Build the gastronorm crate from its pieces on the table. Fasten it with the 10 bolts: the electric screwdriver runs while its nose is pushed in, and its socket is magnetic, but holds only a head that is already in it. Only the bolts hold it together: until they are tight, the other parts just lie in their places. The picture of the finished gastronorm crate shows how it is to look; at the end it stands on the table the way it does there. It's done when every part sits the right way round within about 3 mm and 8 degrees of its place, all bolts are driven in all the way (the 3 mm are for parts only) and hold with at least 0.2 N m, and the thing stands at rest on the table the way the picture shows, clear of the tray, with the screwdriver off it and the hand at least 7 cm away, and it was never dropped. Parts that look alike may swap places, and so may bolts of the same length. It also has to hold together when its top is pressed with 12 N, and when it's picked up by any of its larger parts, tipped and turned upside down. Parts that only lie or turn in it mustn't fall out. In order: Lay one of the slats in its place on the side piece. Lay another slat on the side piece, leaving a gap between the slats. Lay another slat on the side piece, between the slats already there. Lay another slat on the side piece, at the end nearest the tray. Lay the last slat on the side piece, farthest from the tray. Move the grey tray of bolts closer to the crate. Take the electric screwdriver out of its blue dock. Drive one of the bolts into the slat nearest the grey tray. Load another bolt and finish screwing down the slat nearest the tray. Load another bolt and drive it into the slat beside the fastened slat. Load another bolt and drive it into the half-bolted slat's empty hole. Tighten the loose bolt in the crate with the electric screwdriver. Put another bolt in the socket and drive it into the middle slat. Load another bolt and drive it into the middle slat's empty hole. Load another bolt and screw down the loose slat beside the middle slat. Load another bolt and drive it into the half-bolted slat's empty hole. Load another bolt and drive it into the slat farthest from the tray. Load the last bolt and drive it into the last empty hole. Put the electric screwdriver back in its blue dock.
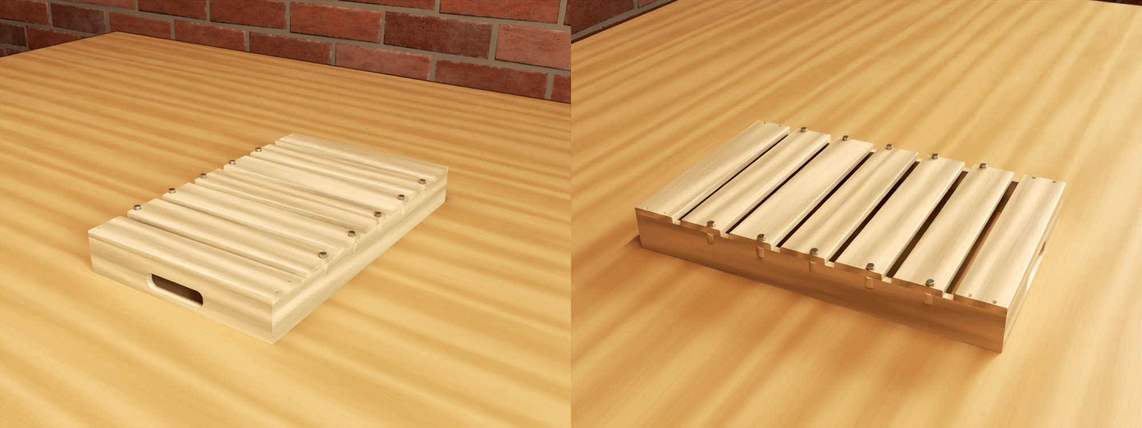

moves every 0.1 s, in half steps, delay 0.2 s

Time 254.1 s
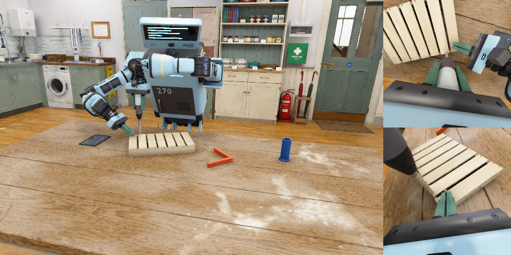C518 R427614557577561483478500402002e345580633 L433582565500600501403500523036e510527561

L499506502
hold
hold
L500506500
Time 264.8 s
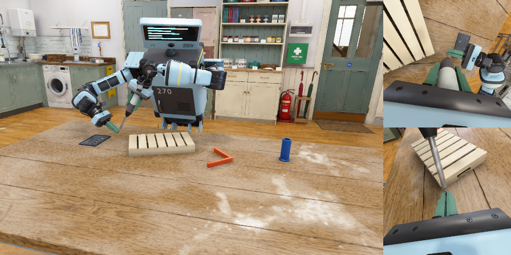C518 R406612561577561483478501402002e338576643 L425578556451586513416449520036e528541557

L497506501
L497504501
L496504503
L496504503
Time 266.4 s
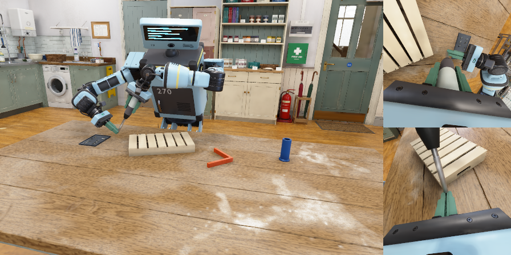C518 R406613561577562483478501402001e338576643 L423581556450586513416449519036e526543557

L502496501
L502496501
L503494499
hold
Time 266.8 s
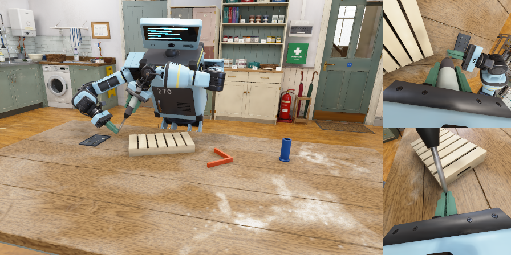C518 R406612561577562483478501402002e338576643 L423580556450586513416449519036e527542557

hold
L500498500
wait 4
L500496500
hold
L503496499
L503496499
hold
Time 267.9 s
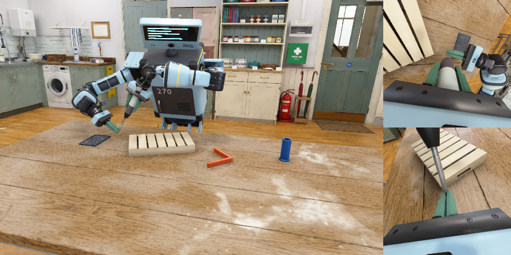C518 R406612561577561483478501402002e338576643 L424580556451586513416449519036e527542557

hold
L500496500
hold
hold
hold
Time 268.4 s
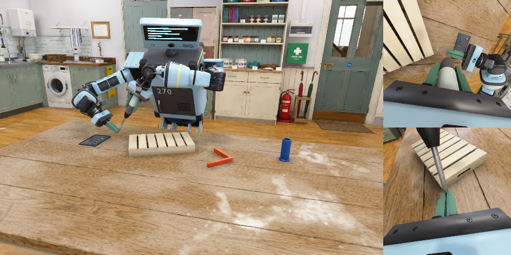C518 R406612561577561483478501402002e338576643 L424580556450586513416449519036e527542557

R500502500500500500523 L500498500
hold
R500502500
hold
hold
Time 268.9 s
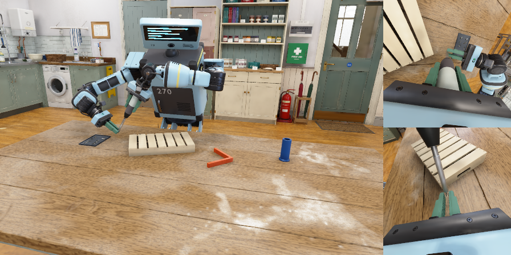C518 R406612561577561483478501402017e338576643 L424580556450586513416449519036e527542557

hold
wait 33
R492492503e496486504 L505490498
R475480505 L514478494
R464480509495492518485 L524470479498500495500
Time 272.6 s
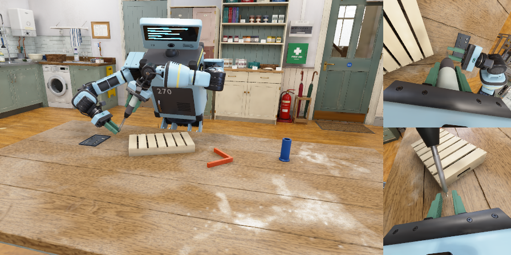C518 R406612561578561483478501402025e338576643 L424580556450586513416449519036e527542557

R465496511488478546500 L535474457496500482500
R466504510483464565500 L543476437494500472500
R466508510482452571500 L548482423492500467500
R467508508484446566500 L551484418490500466500
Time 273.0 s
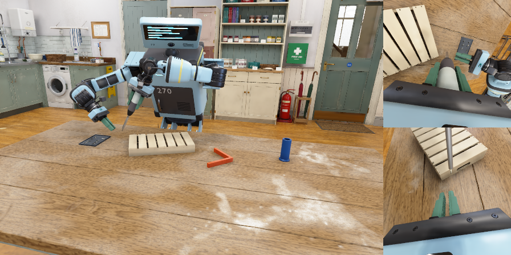C518 R399609563564576486490491401010e336570643 L430574549458590511412457521036e528538557

R467506508487444556500 L550484415491500464500
R469506509490440546500 L546484422492500467500e455464513
R469506509493438537500 L539486432492500471500
R471506508496438529500e504484484 L532488447491500478500
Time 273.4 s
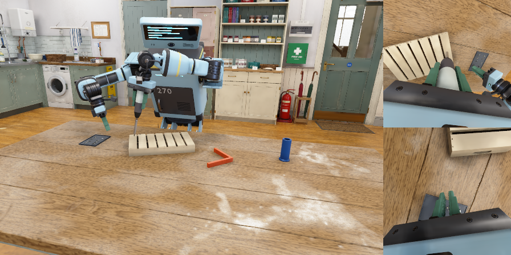C518 R391611565527596495536485408010e338565635 L440571531483598506404482523036e521530558

R473506509497438523500 L523490460495500484500
R476506508497438519500 L514494476496498489500
R476506508498438513500
R478504509500438509500 L501498498
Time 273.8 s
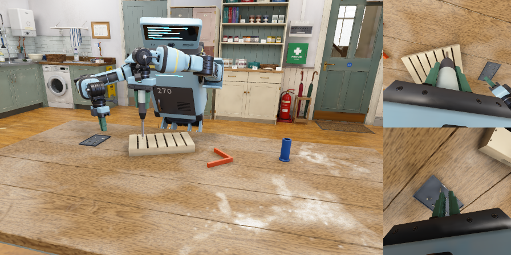C518 R385613566508600499576493436010e338562632 L447569521498600502403497523036e513526561

R478504509501438507500
R478504507499438506500e494488508
R478504507500438504500
R478504507499438502500
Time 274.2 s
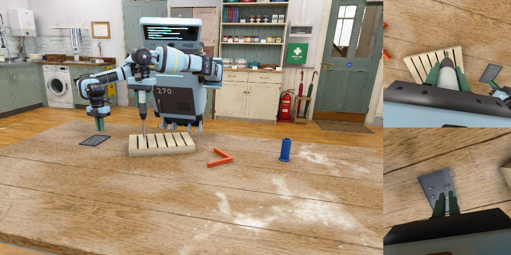C518 R380614568501600501597499478010e338561633 L447569520499600501403499522036e512525561

R478506507500438500500
R478506507500440500500
R481504506500446500500
R487502504500456500500
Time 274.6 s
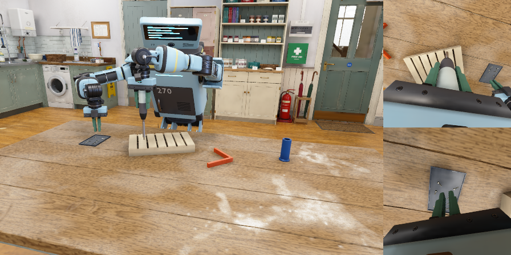C518 R375615569500600501597500524010e336559635 L447569520499600501403499522036e512525561

R491502504500468500500
R494502504500482500500
hold
R500500500500498500500
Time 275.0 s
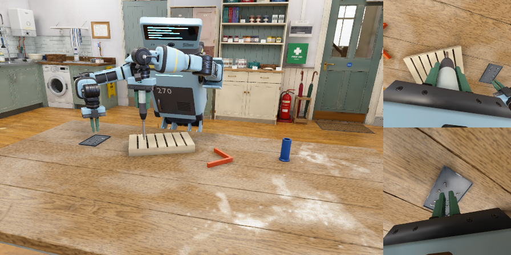C518 R372615570500600501586500552010e335559638 L447569520499600501403499522036e512525561

hold
hold
hold
hold
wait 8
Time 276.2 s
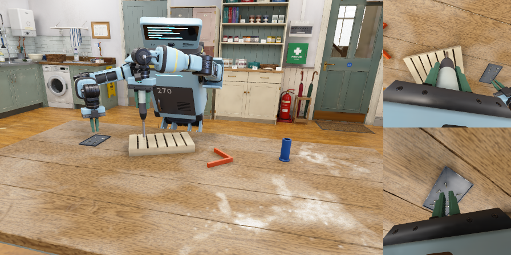C518 R372615570500600501585500553010e335559638 L447569520499600501403499522036e512525561

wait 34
R499506502 L499504502
R499518502500498500500 L501520503
R498530504500496500500 L503532504
R498534504500494500500 L504532502
R498528504e499502502 L504522502
R499520502 L502516501
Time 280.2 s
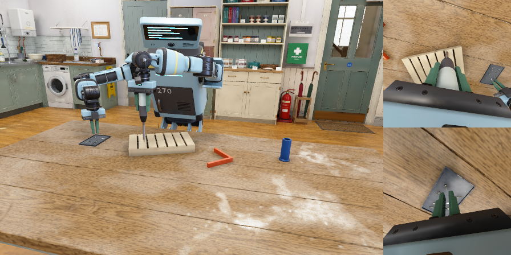C518 R372619571500600501584500554010e335560638 L447574521499600501403499522036e513528560

R499514502 L501512503
R500514500 L499510502
R500512500 L500508500
hold
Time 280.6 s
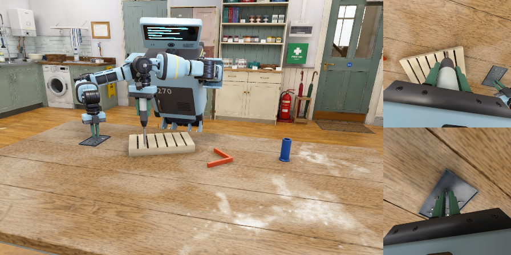C518 R372624571500600501583500556010e335561639 L447578521499600501403499522036e514530560

hold
hold
hold
hold
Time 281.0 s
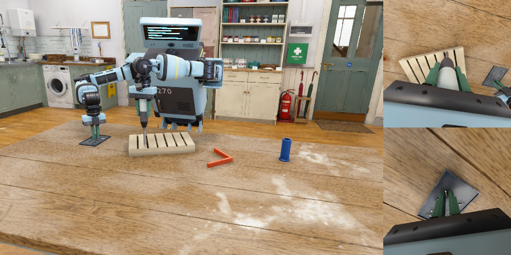C518 R372625571500600501583500556010e335561639 L447579521499600501403499522036e514531560

R500500500500498500490
L501500498
hold
hold
hold
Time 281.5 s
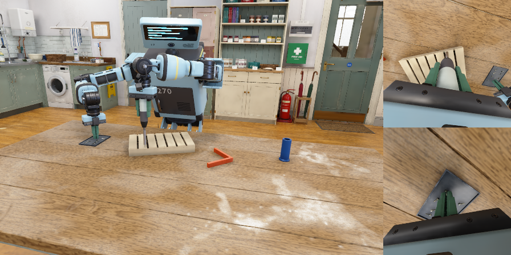C518 R372625571500600501583500556002e335561639 L448579521499600501403499522036e514531560

L502500501
L499500502
hold
L496500500
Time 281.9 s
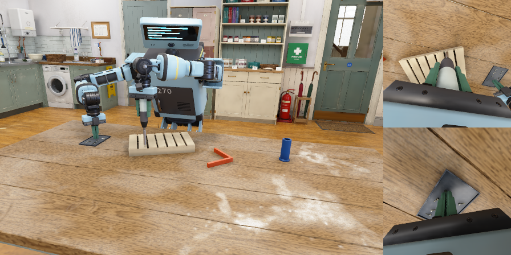C518 R372625571500600501583500556002e335561639 L448579521499600501403499522036e515531560

L496500498
hold
L500500500
L502500501
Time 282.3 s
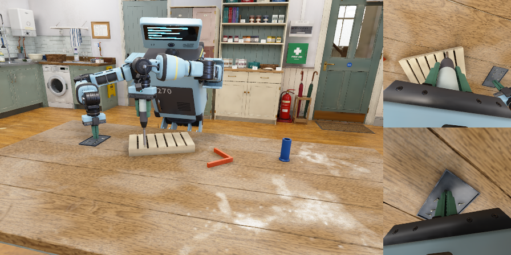C518 R372625571500600501583500556002e335561639 L447579521499600501403499522036e514531560

hold
hold
hold
hold
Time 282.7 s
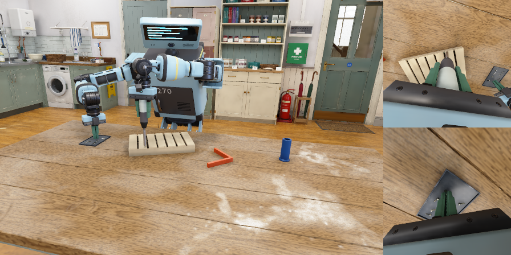C518 R372625571500600501583500556002e335561639 L447580521499600501403499522036e514531560

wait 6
R500488500 L499500502
R501470498 L499502502
R508452493499506493500 L499506502
R522444484497514480500 L500506500
R534454477497530462500 L502506501
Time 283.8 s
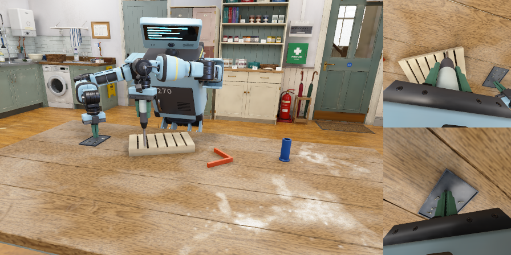C518 R372623571500600501583500556002e335561639 L447580521499600501403499522036e514531560

R544468471498546443500 L499506502
R548480466502556434500 L499510502e500498500
R547488461509556437500 L499510502
R548492459516554446500 L500510500
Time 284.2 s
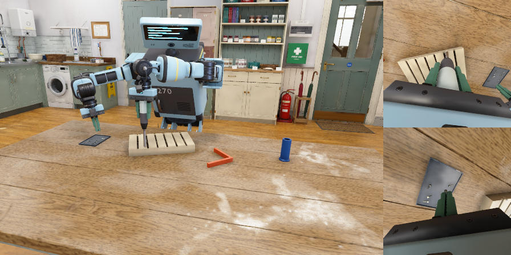C518 R379613566526597496590478538002e334560640 L447581521499600500403499522036e515532559

R549494457522552453500e512520486
R548494459528548458500
R545494460533546465500
R542496461535544471500
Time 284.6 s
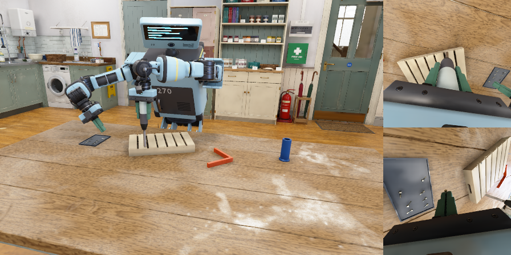C518 R390610558560579488580439496002e336565639 L447581521499600500402499522036e514531559

R543496459538542474500
R542496461540540478500
R543496459541540481500
R542496461542540483500e522498462
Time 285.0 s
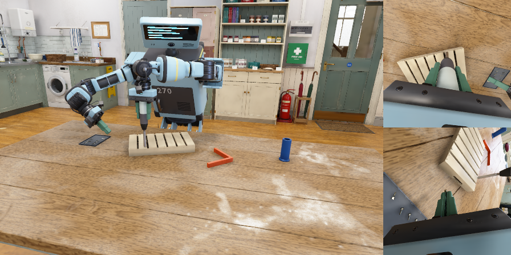C518 R399609549572567485555430455002e340569633 L447582521499600500402499522036e514531559

R542498461544538484500
R540498462545538487500
R540498462545538487500
R540498460547538488500
